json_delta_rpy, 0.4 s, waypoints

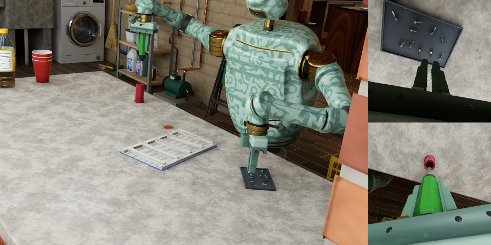R 291 -545 1014, 0 0 -100, 41 -91 0, 31. L 530 286 812, 0 0 -100, 64 77 0, 9. Base. Camera 1642 1023 1415, -69 -64 -34, -70 70 9

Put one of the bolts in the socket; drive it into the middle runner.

{"right": {"position": {"x": 0.0, "y": 0.1, "z": 0.8}, "rotation": {"roll": 0.1, "pitch": 0.0, "yaw": 0.1}, "grip": 0.19}, "left": {"position": {"x": 1.7, "y": 0.1, "z": -9.9}, "rotation": {"roll": -0.1, "pitch": 0.1, "yaw": 6.6}}}
